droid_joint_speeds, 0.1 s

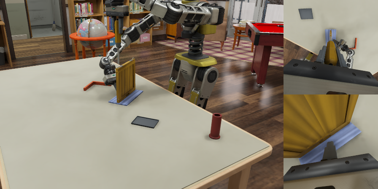R joints 58 9 -85 32 -56 62 -100, 515 -8 21, -13 70 -70, 98 19 0, 0. L joints 93 5 -58 49 70 -116 63, 559 74 394, 1 0 -100, 38 -92 0, 30. Torso joints 463. Base. Camera 1139 1286 613, -47 -79 -39, -86 51 0

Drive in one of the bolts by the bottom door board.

[0.01, 0.08, -0.01, 0.17, -0.03, -0.05, 0.09, 1.00, 0.07, 0.13, -0.22, 0.60, 0.48, -0.04, 0.59, 0.99, -0.009, 0.000, 0.000, 0.00]
